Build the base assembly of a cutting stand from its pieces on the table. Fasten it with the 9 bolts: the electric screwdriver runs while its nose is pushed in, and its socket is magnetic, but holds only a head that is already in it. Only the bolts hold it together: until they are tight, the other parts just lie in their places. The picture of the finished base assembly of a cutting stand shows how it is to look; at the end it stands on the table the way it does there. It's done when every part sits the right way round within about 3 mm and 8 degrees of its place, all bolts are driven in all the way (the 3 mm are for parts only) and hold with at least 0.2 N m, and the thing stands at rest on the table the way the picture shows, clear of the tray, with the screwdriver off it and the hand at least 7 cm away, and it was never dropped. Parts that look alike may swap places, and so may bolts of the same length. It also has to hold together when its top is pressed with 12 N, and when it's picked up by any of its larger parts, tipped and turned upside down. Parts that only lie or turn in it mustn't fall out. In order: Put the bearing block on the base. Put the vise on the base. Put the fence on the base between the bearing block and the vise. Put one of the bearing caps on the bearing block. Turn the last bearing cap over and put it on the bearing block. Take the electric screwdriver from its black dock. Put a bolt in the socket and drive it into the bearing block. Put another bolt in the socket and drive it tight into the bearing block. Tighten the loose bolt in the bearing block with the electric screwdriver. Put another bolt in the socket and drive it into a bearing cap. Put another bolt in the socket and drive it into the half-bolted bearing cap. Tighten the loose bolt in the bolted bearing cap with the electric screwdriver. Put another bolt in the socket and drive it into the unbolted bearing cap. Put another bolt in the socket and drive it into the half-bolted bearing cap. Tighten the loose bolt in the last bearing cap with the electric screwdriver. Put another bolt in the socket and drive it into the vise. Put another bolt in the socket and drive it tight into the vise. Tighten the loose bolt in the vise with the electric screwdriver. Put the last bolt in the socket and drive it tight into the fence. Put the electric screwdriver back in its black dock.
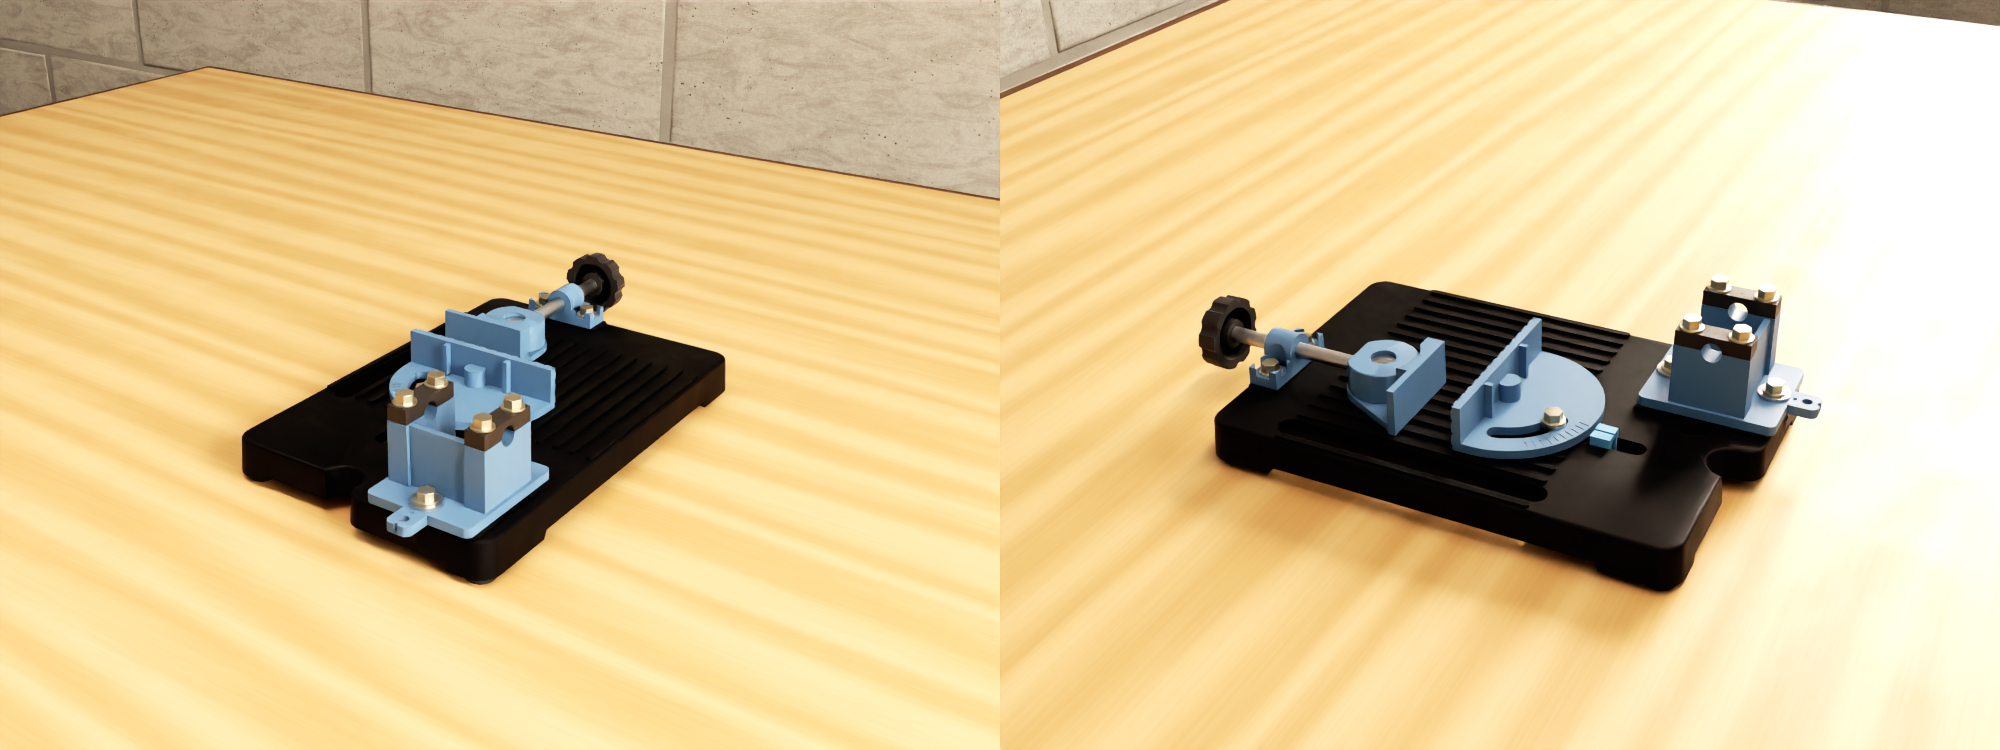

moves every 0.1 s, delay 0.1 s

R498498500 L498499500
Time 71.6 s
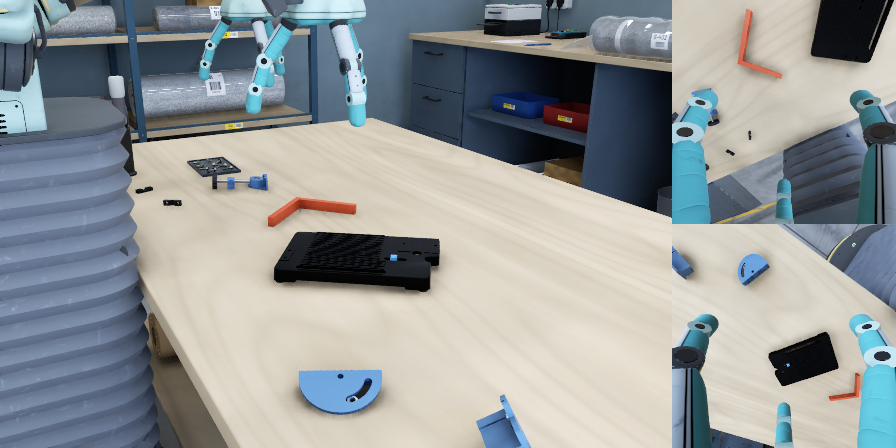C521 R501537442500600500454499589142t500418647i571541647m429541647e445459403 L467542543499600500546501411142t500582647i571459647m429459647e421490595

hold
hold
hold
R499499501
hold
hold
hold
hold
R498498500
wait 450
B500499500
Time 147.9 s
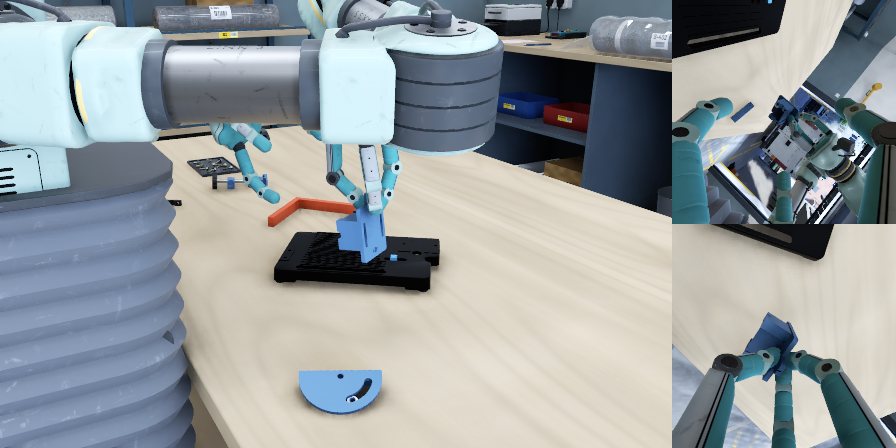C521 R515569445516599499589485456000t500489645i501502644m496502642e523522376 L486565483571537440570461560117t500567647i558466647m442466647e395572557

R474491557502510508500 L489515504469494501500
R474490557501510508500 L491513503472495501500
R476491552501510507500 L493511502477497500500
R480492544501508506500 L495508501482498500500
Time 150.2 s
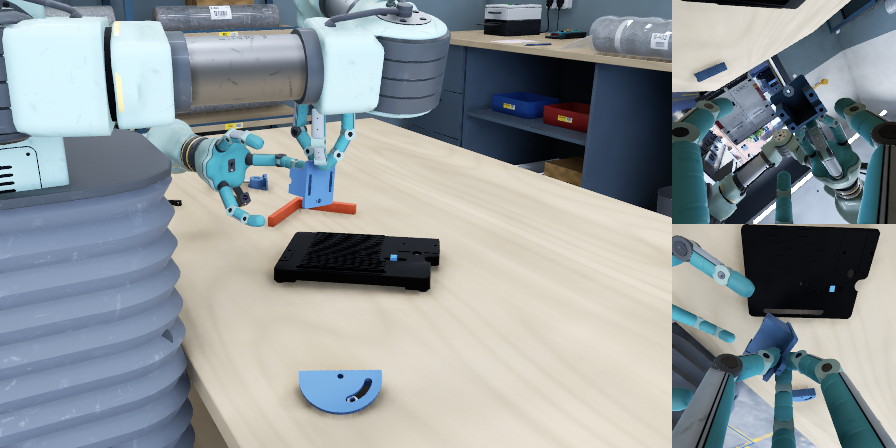C521 R500565479500600499579499439000t500490645i501502643m496502642e519522413 L481572485577505436564500577117t500567647i558466647m442466647e371588543

hold
L502498496499501500500
L506498493497501501500
L513497487495503503500
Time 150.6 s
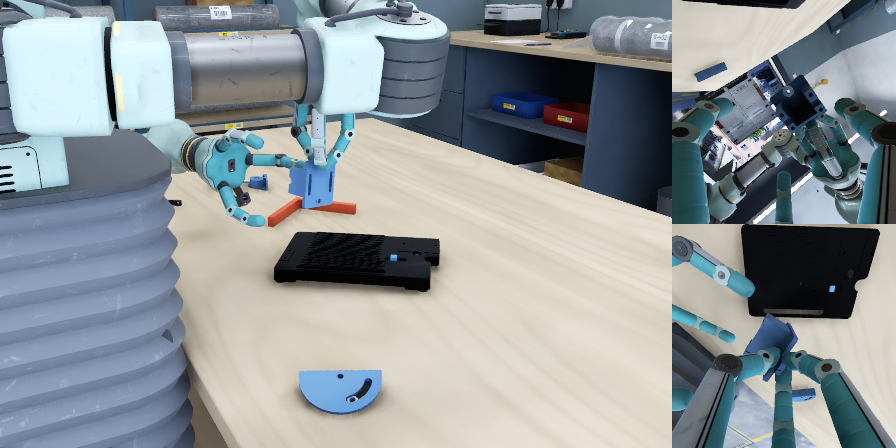C521 R500565479500600499579499439000t500489645i501502643m495502642e519522413 L481572485576504436564500576117t500567647i558466647m442466647e371588543

L518497483493503504500
L518497483494503503500
L515499485496502502500
L511498489
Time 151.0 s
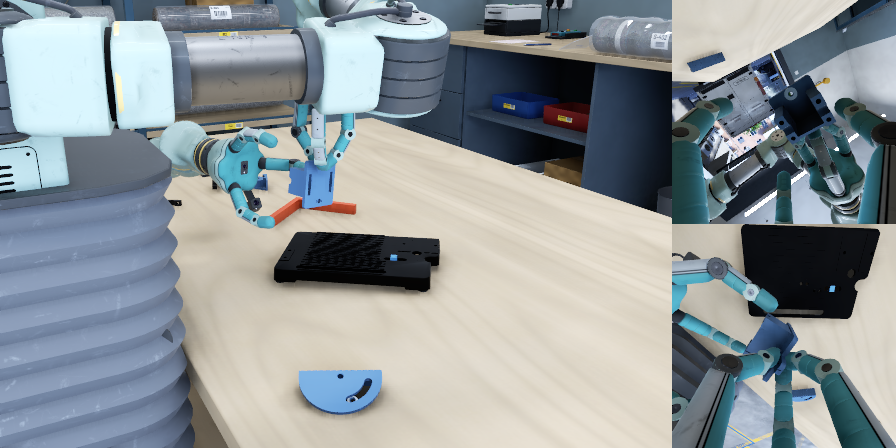C521 R500565479500600499579499439000t500489645i501502643m495502642e519522413 L487571480574502433567508574117t500567647i558466647m442466647e379591540

L507499492
L504499495
hold
hold
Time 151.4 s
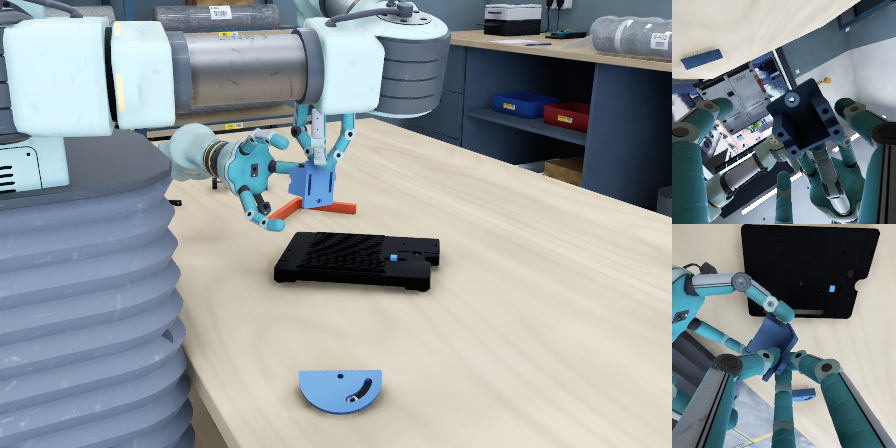C521 R500565479500600499579499439000t500489645i501502643m495502642e519522413 L490571477573502432568509573117t500567647i558466647m442466647e383593538

Lt500494500i496502500m504502500
hold
hold
Li496502500m504502500
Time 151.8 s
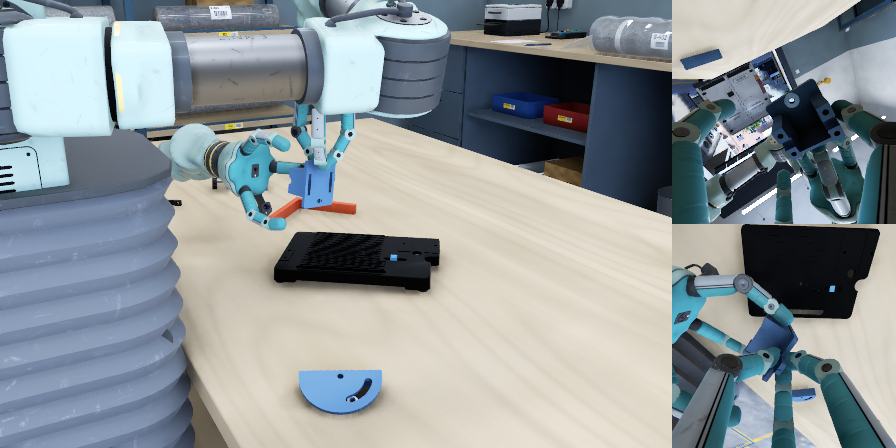C521 R500565479500600499579499439000t500489645i501502643m495502642e519522413 L490571477573502432568509573110t500562647i555468647m445468647e384593538

Li496502500m504502500
Lt500499500i496502500m504502500
Lt500503500i496503500m504503500
Li496503500m504503500
Li496503500m504503500
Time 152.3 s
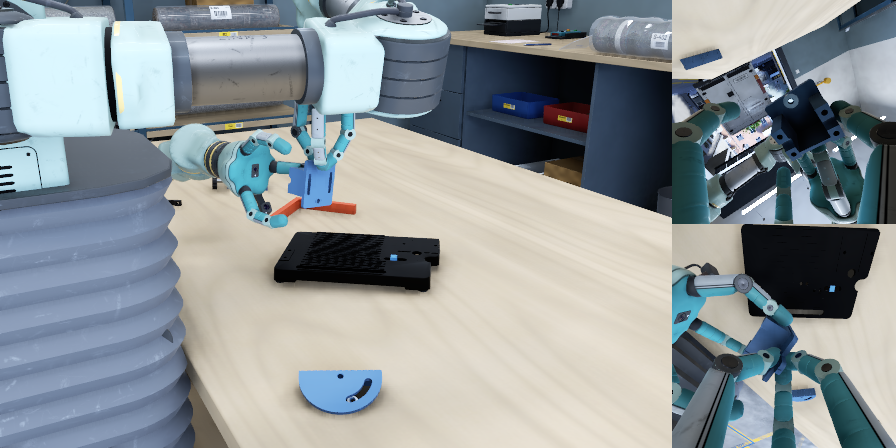C521 R500565479500600499579499439000t500489645i501502643m495502642e519522413 L490571477573502432567509573103t500561647i550470647m450470647e384593538

Li496502500m504502500
Li496502500m504502500
Li496502500m504502500
Li496502500m504502500
Li496502500m504503500
